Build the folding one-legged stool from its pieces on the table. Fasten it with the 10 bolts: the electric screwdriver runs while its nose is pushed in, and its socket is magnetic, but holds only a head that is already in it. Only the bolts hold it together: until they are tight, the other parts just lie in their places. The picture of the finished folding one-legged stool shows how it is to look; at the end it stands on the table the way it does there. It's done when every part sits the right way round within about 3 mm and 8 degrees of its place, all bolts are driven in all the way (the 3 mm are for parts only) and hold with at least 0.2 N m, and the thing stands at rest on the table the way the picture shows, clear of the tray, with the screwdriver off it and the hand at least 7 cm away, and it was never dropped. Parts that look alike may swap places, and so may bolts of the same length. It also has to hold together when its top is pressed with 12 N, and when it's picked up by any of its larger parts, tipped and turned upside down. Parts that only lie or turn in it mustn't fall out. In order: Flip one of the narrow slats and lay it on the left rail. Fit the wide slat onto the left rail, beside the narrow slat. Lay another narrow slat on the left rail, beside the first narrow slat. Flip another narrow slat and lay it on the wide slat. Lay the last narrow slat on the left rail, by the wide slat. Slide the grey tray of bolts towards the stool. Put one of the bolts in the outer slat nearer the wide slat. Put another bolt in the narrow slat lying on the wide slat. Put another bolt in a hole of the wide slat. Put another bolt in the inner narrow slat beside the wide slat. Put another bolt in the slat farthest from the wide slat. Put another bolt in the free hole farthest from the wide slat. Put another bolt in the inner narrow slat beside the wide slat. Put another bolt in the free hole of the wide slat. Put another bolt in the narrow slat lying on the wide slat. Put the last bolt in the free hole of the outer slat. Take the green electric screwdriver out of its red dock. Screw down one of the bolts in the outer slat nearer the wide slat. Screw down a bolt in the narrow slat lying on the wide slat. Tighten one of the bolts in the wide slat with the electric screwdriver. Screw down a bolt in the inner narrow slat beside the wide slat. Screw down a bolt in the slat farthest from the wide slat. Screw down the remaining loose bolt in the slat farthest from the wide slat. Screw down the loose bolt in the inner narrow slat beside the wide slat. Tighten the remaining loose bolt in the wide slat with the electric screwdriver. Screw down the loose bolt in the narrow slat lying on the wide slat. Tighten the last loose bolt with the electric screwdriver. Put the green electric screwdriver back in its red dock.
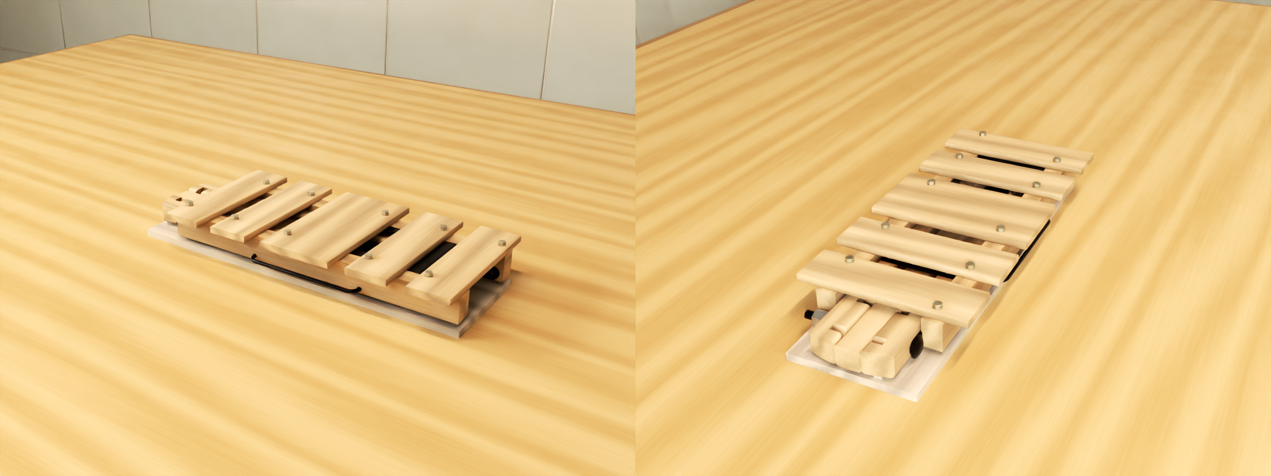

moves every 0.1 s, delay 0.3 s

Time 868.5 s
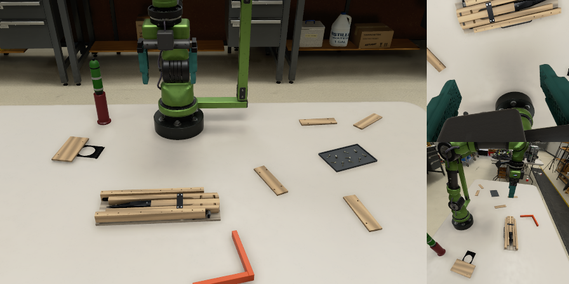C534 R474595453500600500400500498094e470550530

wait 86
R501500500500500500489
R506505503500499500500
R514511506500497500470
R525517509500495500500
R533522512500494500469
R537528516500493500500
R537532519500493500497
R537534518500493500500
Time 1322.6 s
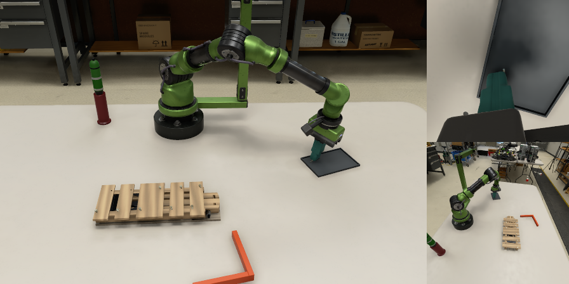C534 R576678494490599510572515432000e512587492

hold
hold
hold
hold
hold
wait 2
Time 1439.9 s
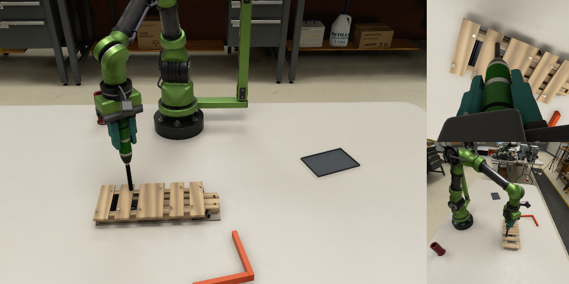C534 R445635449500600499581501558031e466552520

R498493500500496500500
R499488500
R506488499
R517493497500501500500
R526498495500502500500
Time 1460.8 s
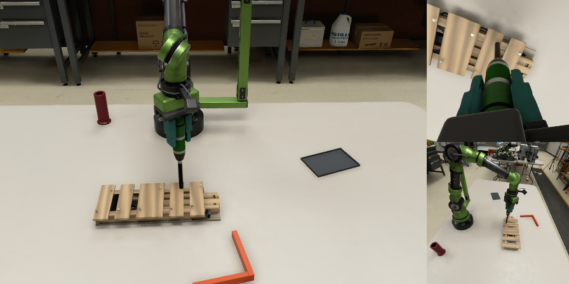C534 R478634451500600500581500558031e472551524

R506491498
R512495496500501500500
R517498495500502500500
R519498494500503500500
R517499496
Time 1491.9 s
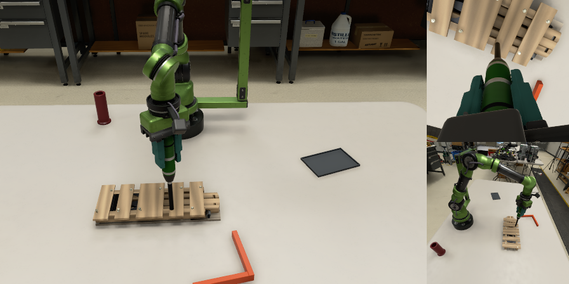C534 R473635431500600499581500559031e473558506

R499495499499496500500
R500490500499497501500
R497487500499499501500
R490491500500501500500
R480496500500502500500
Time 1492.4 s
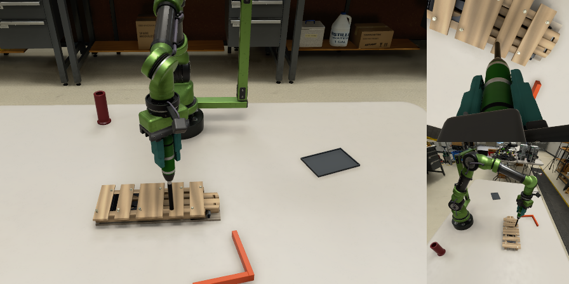C534 R473633430501600501579499561031e472558506

R474498500500502500500
R473498499500502500500
R478499499500502500500
R486499500500502500500
R493499500
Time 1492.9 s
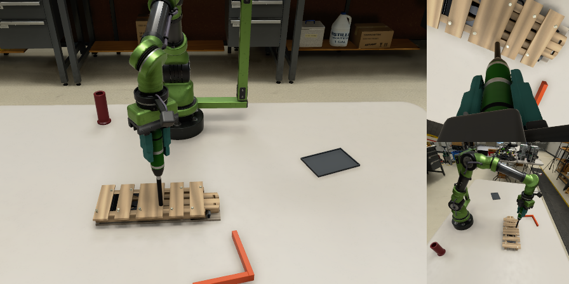C534 R465630430500600500580501560031e471558507

R497499500
R499500500
hold
hold
hold
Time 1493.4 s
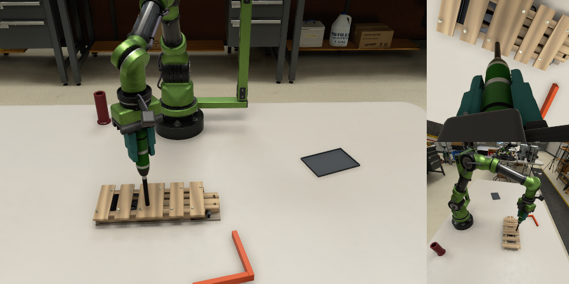C534 R458630430500600500581500558031e469558506

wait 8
R497499500
R490500498
R486501497
R489502497
R494503498
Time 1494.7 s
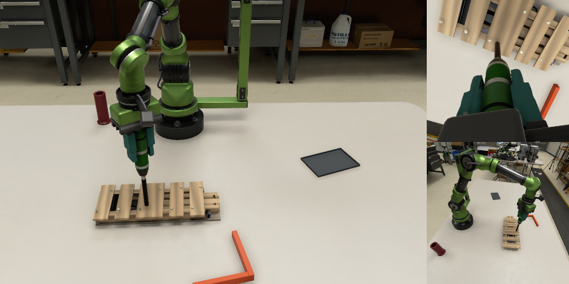C534 R458630430500600500581500558031e469558506

R498503499
R500502501
R500502502
R500502502
R500503501
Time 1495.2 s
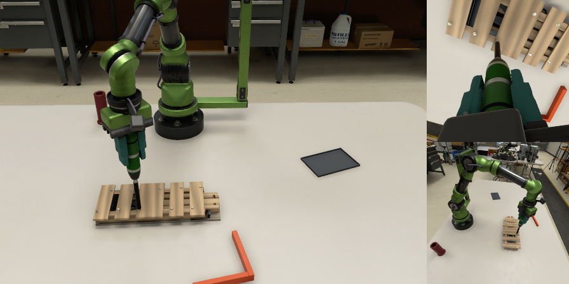C534 R453632429500600500581500558031e467559504

R500505501
R499506501
R499506502
hold
R500503501
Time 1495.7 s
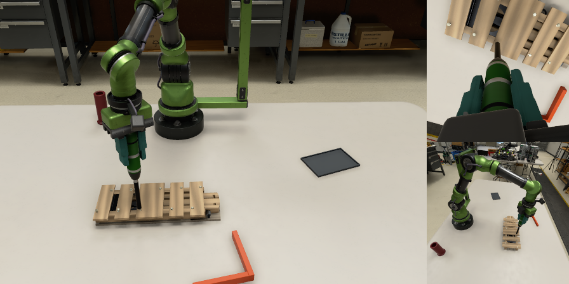C534 R453632429500600499581501558031e467559505

R501501499
R500500499
R500499499
hold
R500499500
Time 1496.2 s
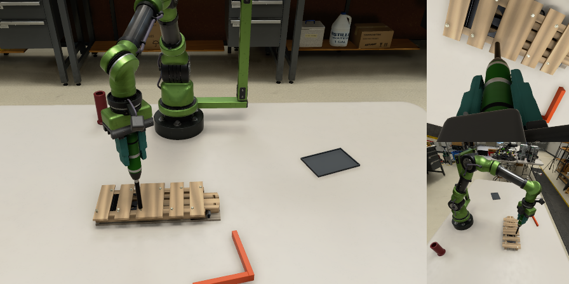C534 R454632430501600500581499558031e467559505

hold
R499501500
hold
R499502501
hold
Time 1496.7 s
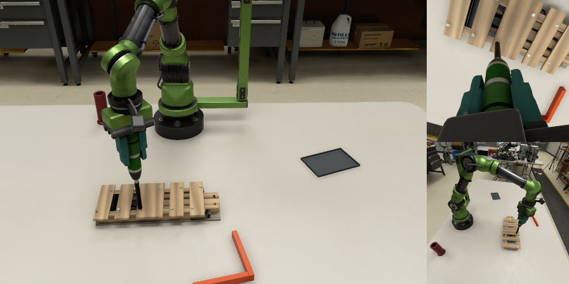C534 R454632430500600500581500558031e467559505

hold
hold
hold
R500503501
R500504502
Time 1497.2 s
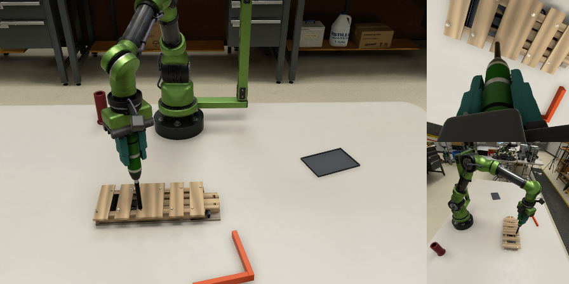C534 R454632430500600499581500558031e467559505

R500505503
R500506502
R500506502
R500506501
hold
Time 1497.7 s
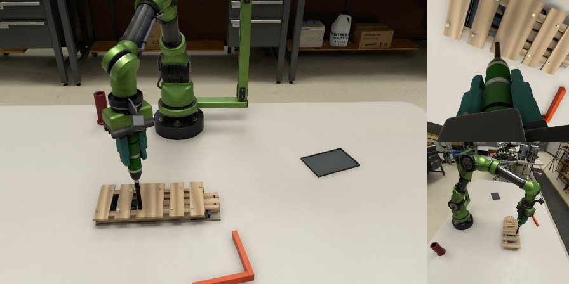C534 R454633430500600498581501558031e467558506

R500505502
hold
R500505502
hold
hold
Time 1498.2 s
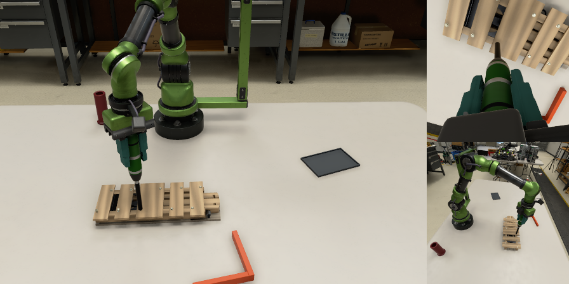C534 R454633430500600498581501558031e467558505

hold
hold
hold
hold
hold
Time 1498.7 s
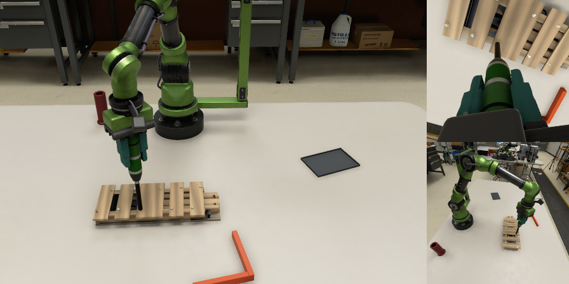C534 R454634430500600498581501558031e467558506

hold
R500505501
R499507501
R499508501
hold
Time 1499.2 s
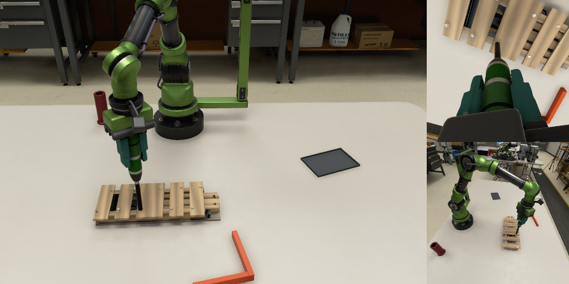C534 R454634430500600498581501558031e467558506

R500507501
hold
hold
R500507502
hold
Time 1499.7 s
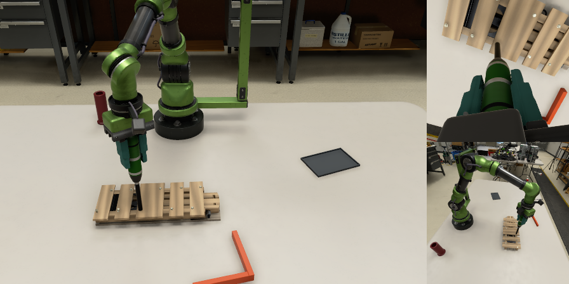C534 R454634430500600499581501558031e467559505

hold
R500507501
hold
R500507501
hold
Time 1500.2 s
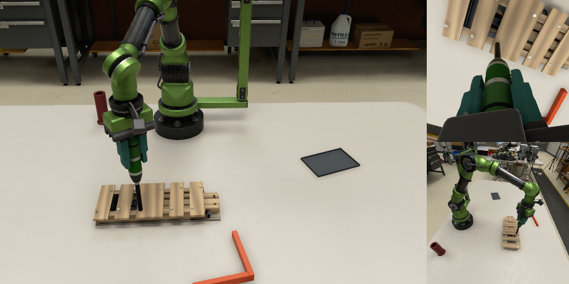C534 R454634430500600499581501558031e467559505

hold
hold
hold
R500506502
hold
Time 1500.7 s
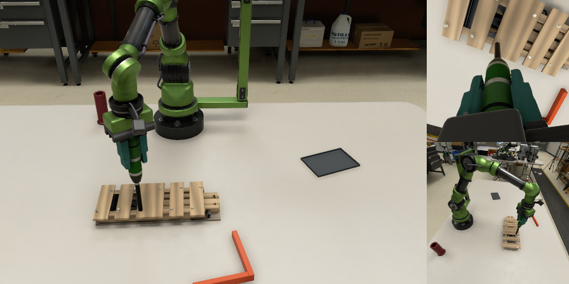C534 R454635430500600499581501558031e467559505

hold
hold
hold
hold
hold
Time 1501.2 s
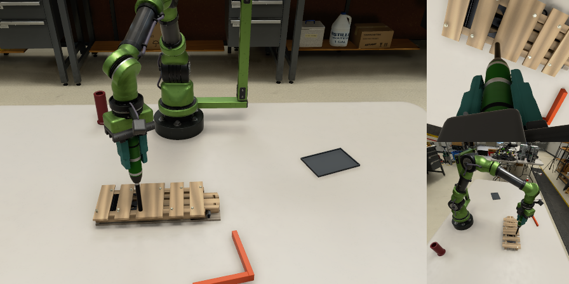C534 R454635430500600499581501558031e467559505

hold
hold
hold
hold
hold
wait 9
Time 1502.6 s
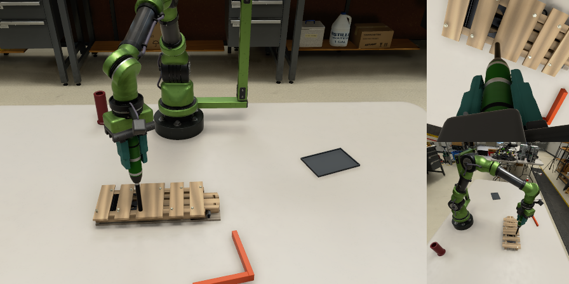C534 R454635430500600499581501558031e467559505

hold
hold
hold
hold
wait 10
R500505501
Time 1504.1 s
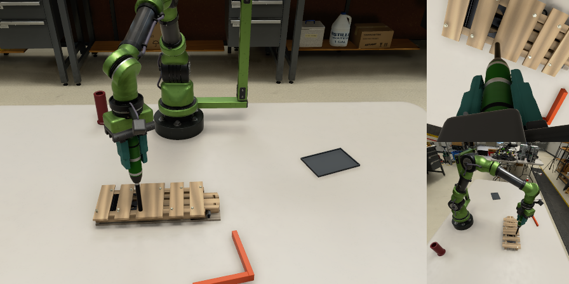C534 R454635430500600499581501558031e467559505

R500501500
R500497500
R500496500501498500500
R500496500501496500500
R500491500501496500500
R499487501
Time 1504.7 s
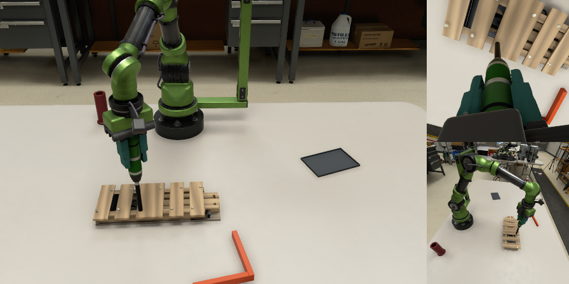C534 R454634430500600499581500558031e468559505

R490491500500501500500
R479496500500503500500
R477500500500503500500
R482500500500503500500
R490499500
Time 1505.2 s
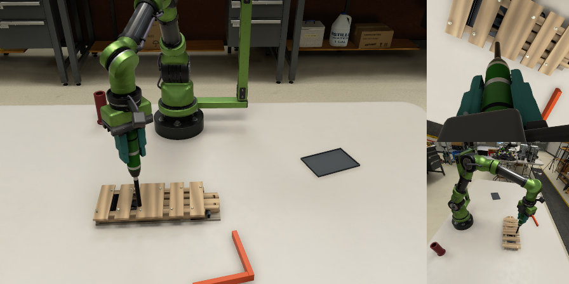C534 R452630430500600500579500561031e467559505

R496499501
hold
hold
hold
hold
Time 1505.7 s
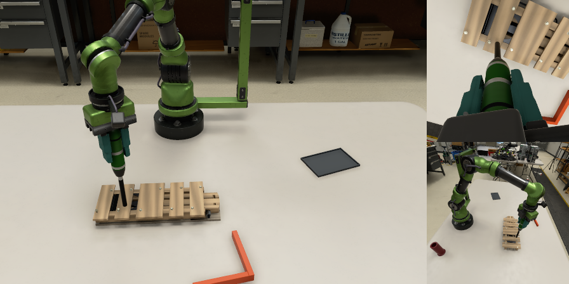C534 R445630430500600500581500558031e465560504

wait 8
R499499499
R495499497
R490500496
R490501496
R493502497
R496502498
R498502500
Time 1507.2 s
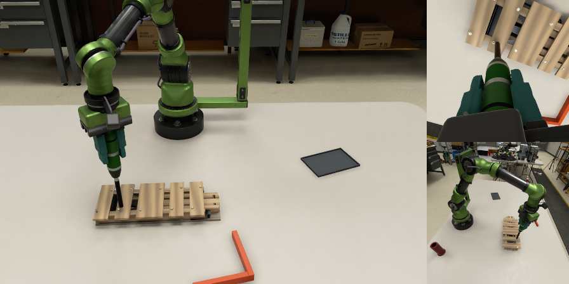C534 R442631429500600501581500558031e464560503

R500502501
R501502501
R501503501
R500504501
R501503501
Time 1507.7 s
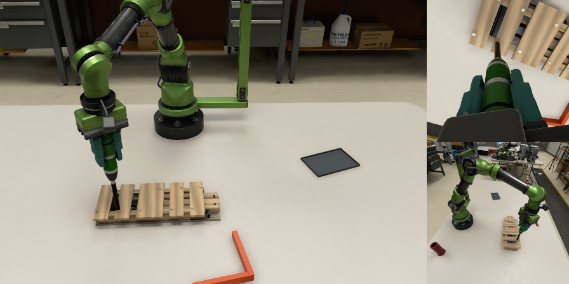C534 R440632429500600500581500558031e463561502

R501504501
R501504500
hold
R500502500
R500500500
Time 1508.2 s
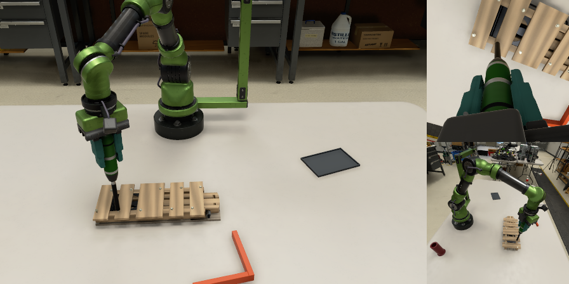C534 R440633429499600500581501558031e463561502

R500499500
R499500500
R499499500
hold
hold
